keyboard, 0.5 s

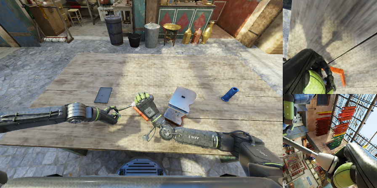R -18 423 336, -32 20 93, -57 -82 -2, 0, tips 16 40 122, 22 49 124, 4 47 121, -12 47 122, -27 47 107. L -130 499 298, 50 33 80, -35 -77 53, 0, tips 18 -39 106, 19 -52 108, 7 -45 63, -10 -43 56, -22 -42 51. Base. Head 0 50. Camera 582, 0 77 64, 100 0 0

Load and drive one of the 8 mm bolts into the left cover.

L> r1
